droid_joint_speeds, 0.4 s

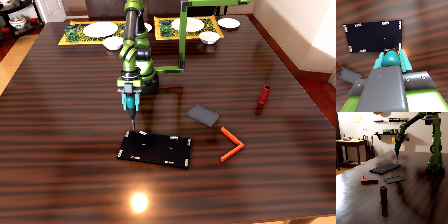R joints 7 0 0 120 -11 46 -13, 380 -49 186, 33 -4 -94, -12 -99 0, 40. Camera 1111 41 865, -71 6 -70, 9 100 0

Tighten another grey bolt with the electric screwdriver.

[0.08, -0.02, -0.09, 0.02, -0.02, 0.00, 0.03, 0.68]
